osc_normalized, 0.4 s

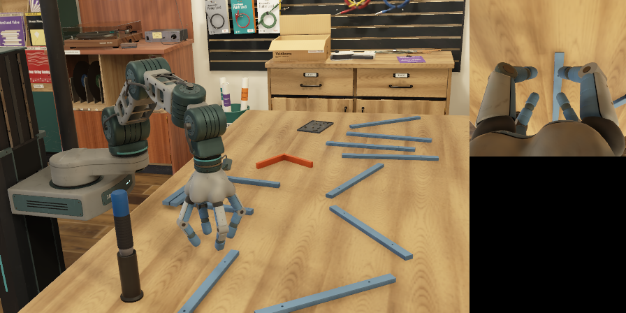R 591 -279 832, -1 1 -100, 64 -77 -1, 59, tips 0 -39 158, 39 0 158, 0 39 158, -39 0 158. Base. Camera 1007 -1332 1400, -30 90 -32, 95 30 -5

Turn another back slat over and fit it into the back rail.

[0.124, -0.279, -0.030, 0.001, 0.001, 0.015, 0.28, 0.000, 0.000, 0.000, 0.000, 0.000, 0.000, 0.000, 0.000, 0.000, 0.000, 0.000, 0.000, 0.000, 0.000, 0.000]
